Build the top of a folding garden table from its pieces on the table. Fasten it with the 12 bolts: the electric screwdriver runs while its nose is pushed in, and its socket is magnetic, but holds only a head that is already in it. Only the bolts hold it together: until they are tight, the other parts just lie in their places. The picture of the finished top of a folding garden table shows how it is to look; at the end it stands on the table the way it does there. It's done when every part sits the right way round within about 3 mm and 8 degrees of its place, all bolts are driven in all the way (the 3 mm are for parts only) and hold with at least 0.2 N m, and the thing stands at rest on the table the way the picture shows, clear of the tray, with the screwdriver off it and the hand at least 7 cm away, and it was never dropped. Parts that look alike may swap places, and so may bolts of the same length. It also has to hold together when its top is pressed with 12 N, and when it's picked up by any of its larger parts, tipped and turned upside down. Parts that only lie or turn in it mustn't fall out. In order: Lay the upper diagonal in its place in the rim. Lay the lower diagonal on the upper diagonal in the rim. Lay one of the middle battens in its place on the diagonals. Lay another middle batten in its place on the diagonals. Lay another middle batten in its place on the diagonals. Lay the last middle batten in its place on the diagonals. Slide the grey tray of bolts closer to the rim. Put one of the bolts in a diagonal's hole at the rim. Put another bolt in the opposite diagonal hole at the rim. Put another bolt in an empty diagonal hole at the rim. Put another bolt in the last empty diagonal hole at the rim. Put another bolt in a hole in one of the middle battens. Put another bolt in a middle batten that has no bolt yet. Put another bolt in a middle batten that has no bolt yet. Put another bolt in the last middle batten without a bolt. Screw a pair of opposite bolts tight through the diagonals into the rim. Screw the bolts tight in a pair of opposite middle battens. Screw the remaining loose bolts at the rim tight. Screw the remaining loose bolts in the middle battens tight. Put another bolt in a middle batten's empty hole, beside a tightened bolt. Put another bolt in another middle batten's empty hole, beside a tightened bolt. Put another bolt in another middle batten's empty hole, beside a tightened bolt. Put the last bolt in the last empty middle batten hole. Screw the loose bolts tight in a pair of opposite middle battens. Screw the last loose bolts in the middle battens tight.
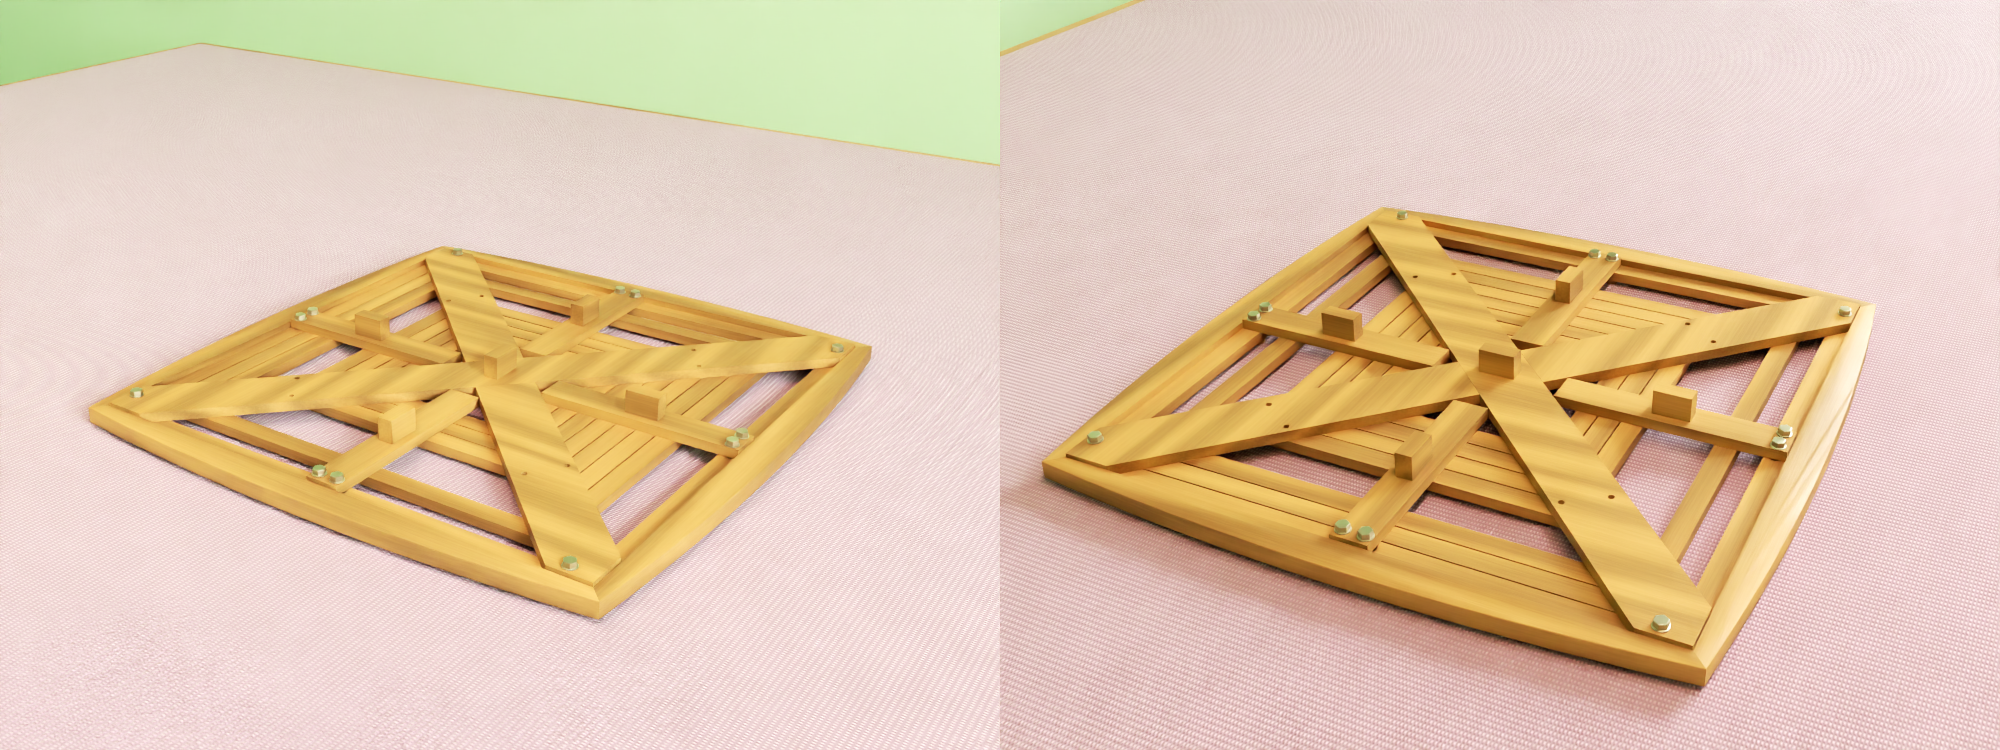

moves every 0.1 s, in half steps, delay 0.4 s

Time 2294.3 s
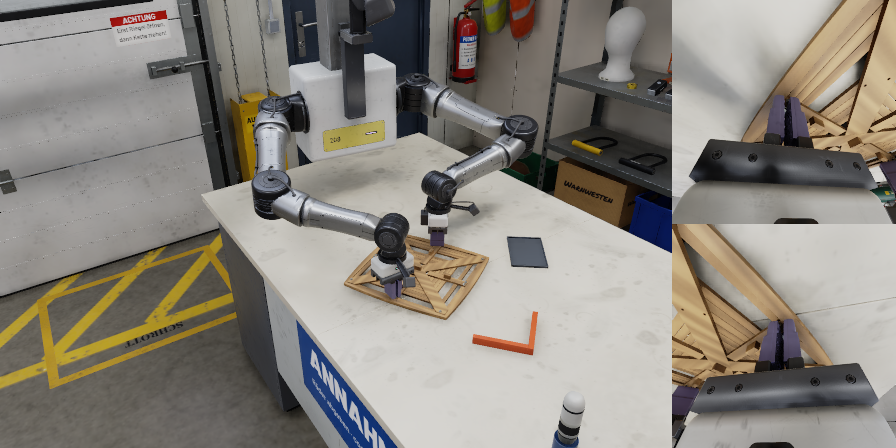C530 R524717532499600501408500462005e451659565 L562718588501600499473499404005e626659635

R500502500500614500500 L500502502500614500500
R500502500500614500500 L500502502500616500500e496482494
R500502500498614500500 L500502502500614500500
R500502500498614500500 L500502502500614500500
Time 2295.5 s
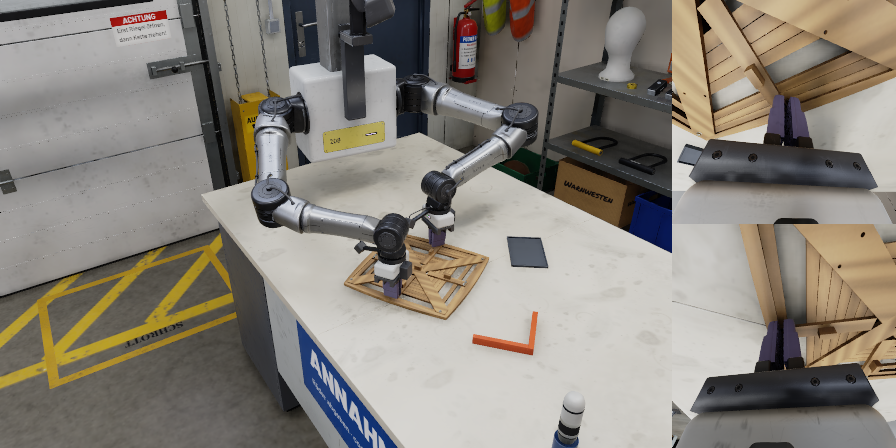C530 R525718531501600500569499573005e451667566 L560718586499600501486499599005e625648632

R500500498500614500500e506516510 L500502500500614498500
R500502498500614500500 L500502500500614498500
R500502500500614502500 L500502500500614500500
R498500500500614502500 L500502500500614500500e498488498
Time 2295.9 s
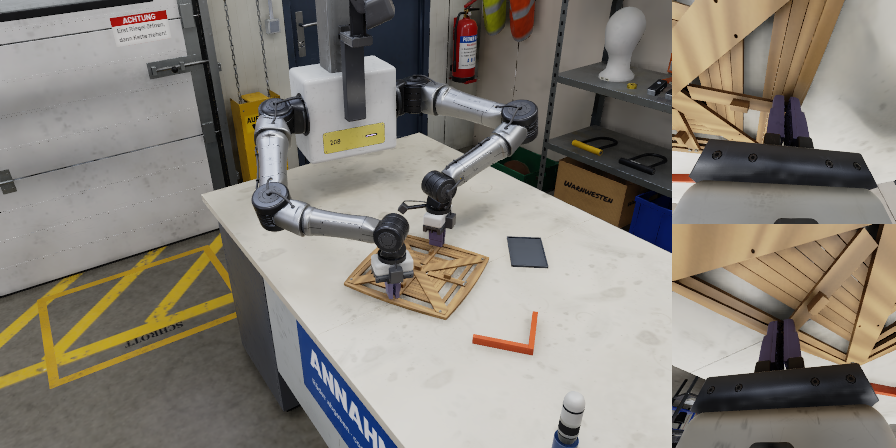C530 R525718530500600500600500505005e451670567 L560718587499600502559499581005e625646631

R498500500500604500500e504518506 L500502500500606500500
R500502500500564500500 L500502500500566500500e498494498
R500502500500522500514e500510500 L500502500500522500512
R500500500500504500512 L500500500e500496498
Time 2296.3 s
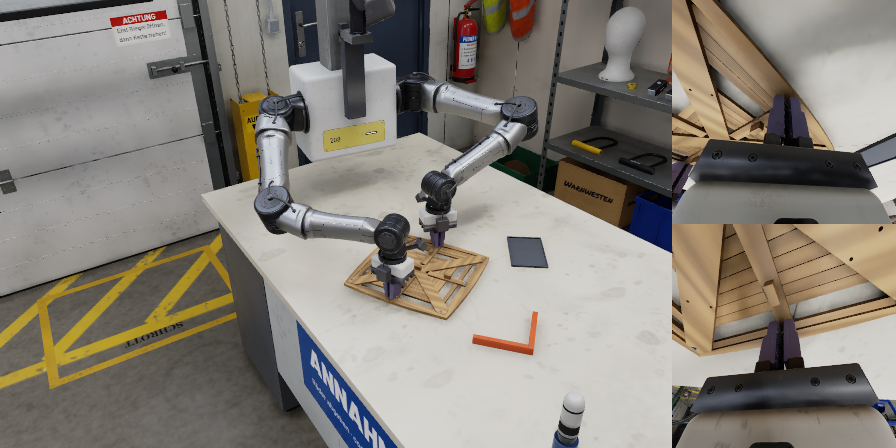C530 R524718530500600500568500427005e452673569 L560718588501600501600499507005e624643630

hold
hold
R500498500498492500500 L500500500500492500500
R500498500498452500500 L500500500500452500500
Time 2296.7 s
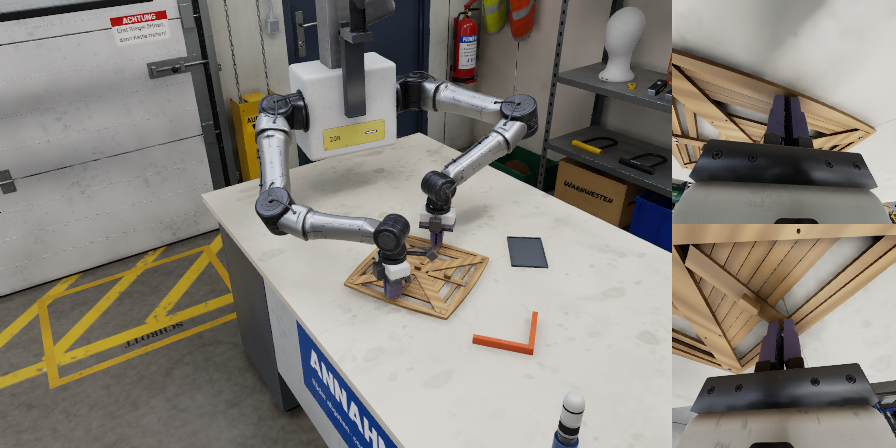C530 R524718530500600500534500406005e453675570 L561718588502600501594498467005e624642630

R500498500500408500500 L500498500500408500500
R500500500500388500500 L500500500500390500500
R500500500500386500500 L500500500500386500500e502506502
R500500500500386500500 L500500500500386500500
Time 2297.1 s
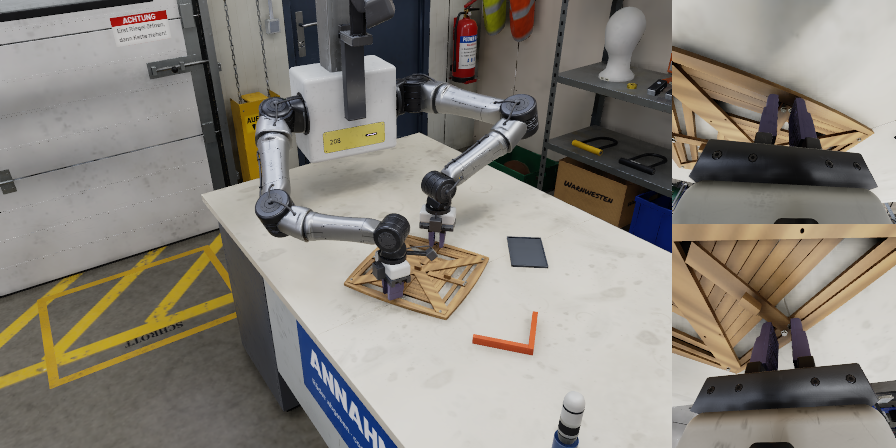C530 R524718530499600499541500409019e452676570 L561718588502600501597498474017e624641630

R500500500500386500500 L500498500500386500500
R500498500500386500500 L500500500500386500500
R500500500500386500500 L500502500500386500500e502510502
R500502500500386500500e502480498 L500500500500384500500
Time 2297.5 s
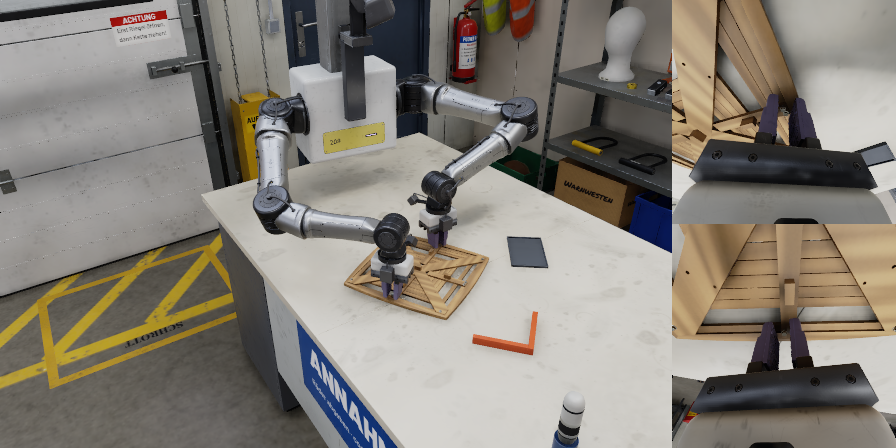C530 R524718530500600499595500469017e451673568 L560718588501600502584498554017e625644630

R500500500500386500500 L500498500500386500500
R502498498500386500500 L500498498500386500500
R500504500500386502500 L500504500500384500500
R500498502500386500500 L500500502500386500500
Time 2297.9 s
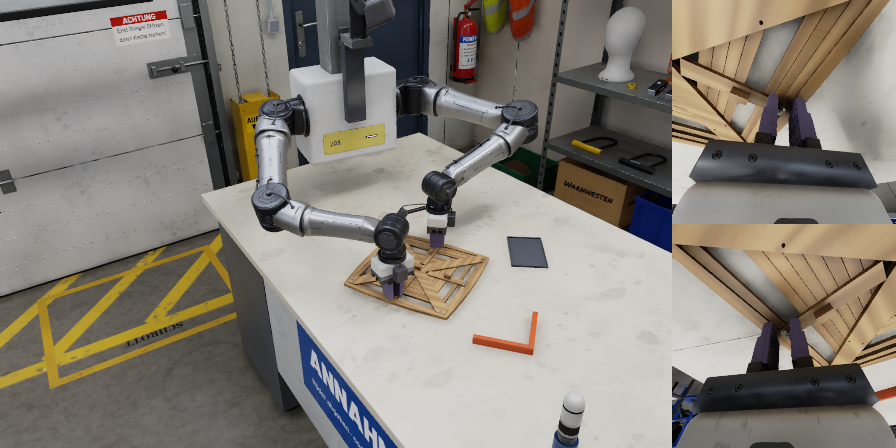C530 R525718531501600499585500553017e451670567 L560719587499600502512499599017e625646631

R500498500500384500500 L500500502500386500500
R500500500500384500500 L500500500500386500500
R500500500502386500500 L498500500500386500500e500512504
R500500500500386500500 L500500500500384500500
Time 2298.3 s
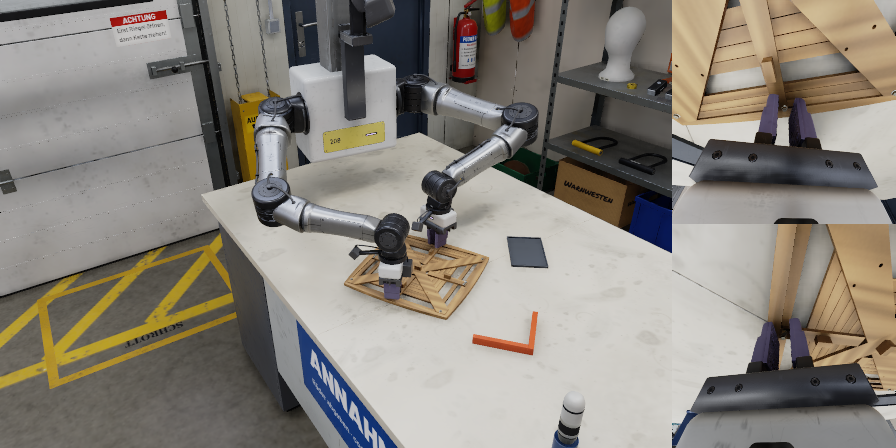C530 R525718531501600500503500600017e451665566 L561718586498600500424499565017e626649632

R500500500500386500500 L500502498500386500500
R498502500500386500500 L500502500500386500500e502514502
R500498500500386500500 L500500502500386500500
R500498500500386500500 L500498500500386500500
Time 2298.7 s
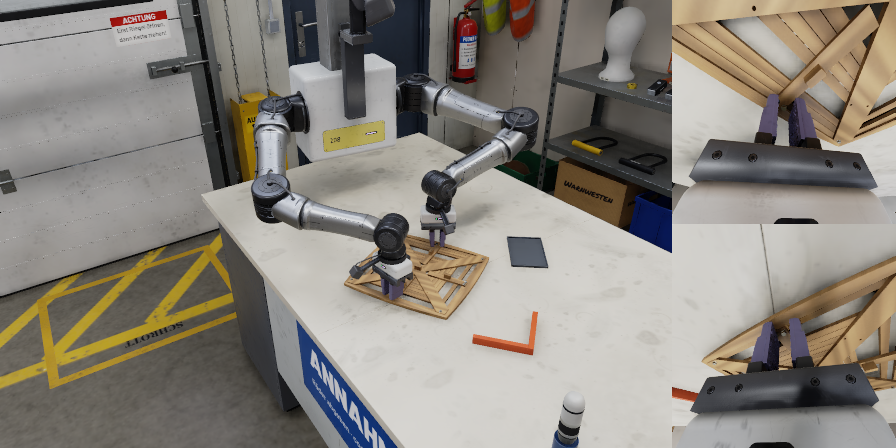C530 R525717532501600501433500574017e451663566 L562718587499600499400499495017e626652633

R502498500500386500500 L500498500500386500500e500514506
R500502500500386500500 L500500500500386500500
R500500500500394500500 L500502500500394500500
R500502500500434502500 L500502500500434500500e500508502
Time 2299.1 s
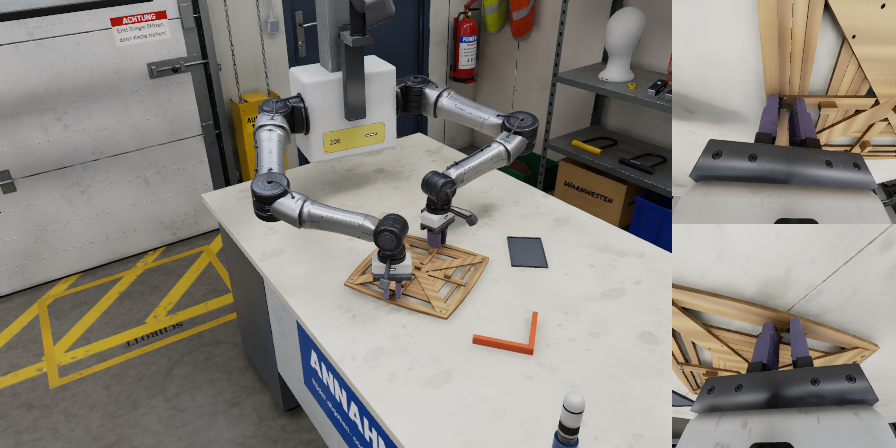C530 R524717532500600501400500496017e450661565 L562718588500600498440499420017e626655634

R500500500500476500500
hold
L500500500500500500500
hold
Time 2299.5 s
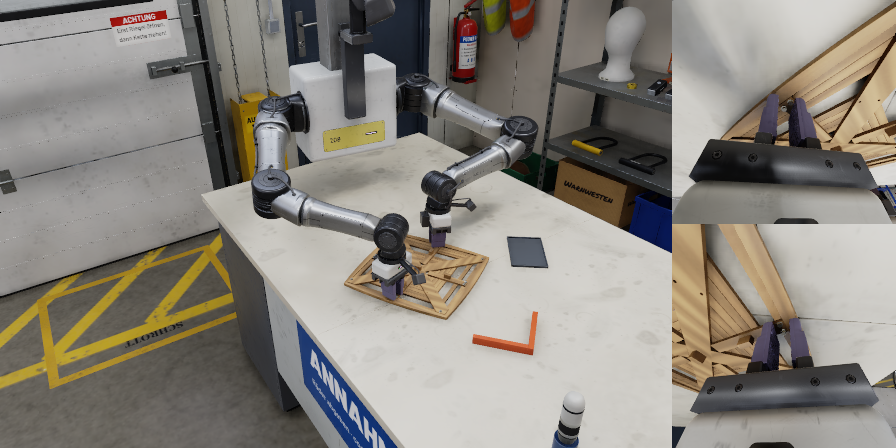C530 R523718531499600501433500426017e451659565 L562718588501600500515499401017e626659635

hold
hold
hold
hold
hold
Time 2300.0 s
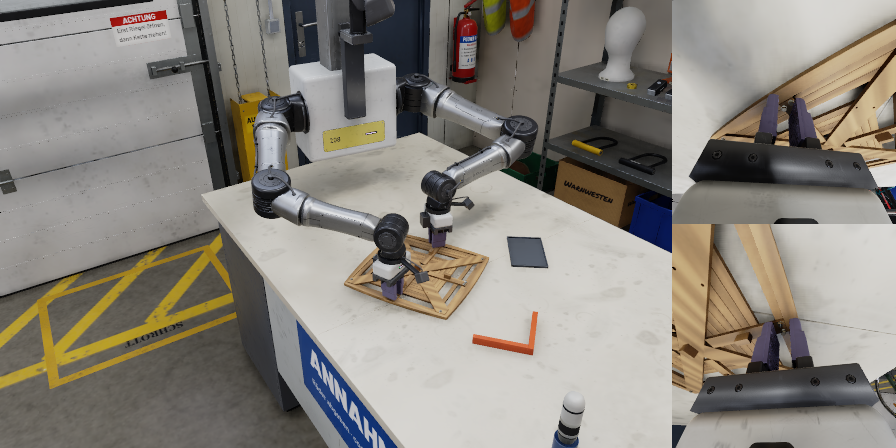C530 R524718531500600501436500423017e451659565 L562718588501600499519499402017e626659635

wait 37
R500500502500496502489 L500500500500500500489
hold
hold
hold
hold
hold
hold
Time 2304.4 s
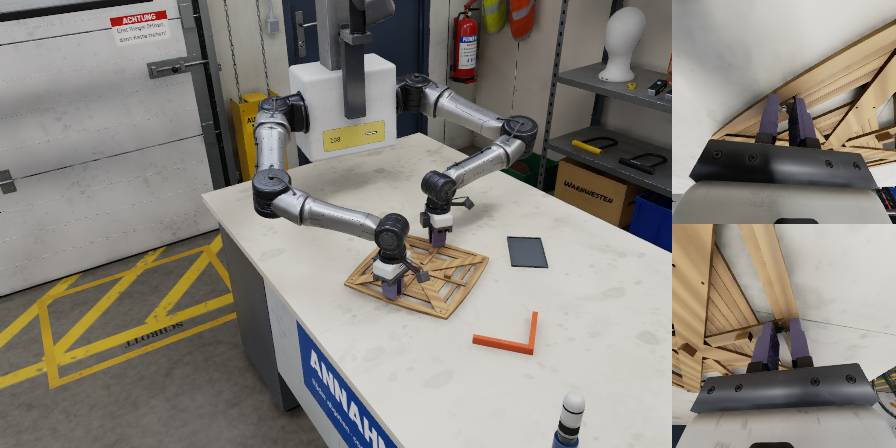C530 R524718531499600501438500422017e451659565 L562718588501600499519499402007e626659635

hold
R500500500500504500500 L500500500500504500500
R500500500500540500500 L500500502500540500500
R500502500500584500500 L500502502500586500500
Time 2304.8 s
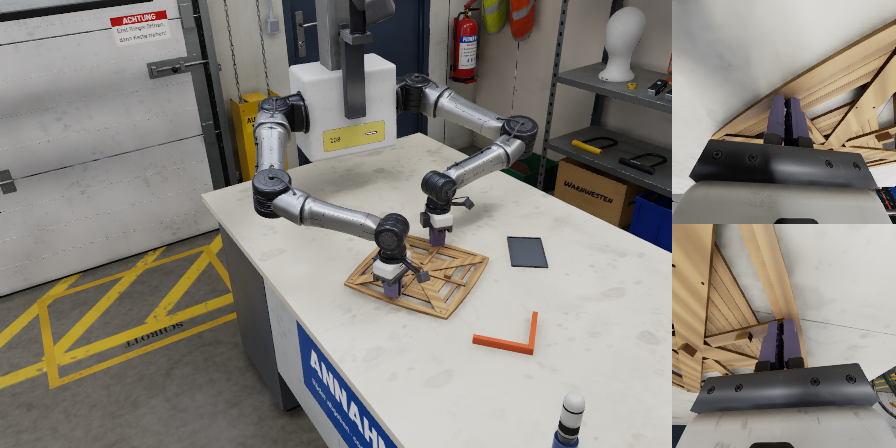C530 R524718531499600501437500422005e451659565 L562718588502600499519499402005e626659635

R500502500500608500500 L500502500500610500500e500482496
R500502500500614500500e498514502 L500502500500614500500
R500502500500616500500 L500502500500614500500
R500500500500614500500 L500500500500614500500e500484494
